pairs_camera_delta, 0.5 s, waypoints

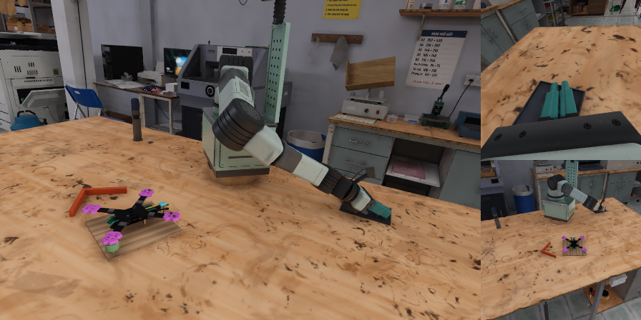R 445 160 866, 87 47 16, -3 37 -93, 6. Camera 1220, 7 -93 -37

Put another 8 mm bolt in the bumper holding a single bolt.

position x=-170 y=-22 z=-84 rotation rx=+8.8 ry=+15.6 rz=+16.3 grip=-6
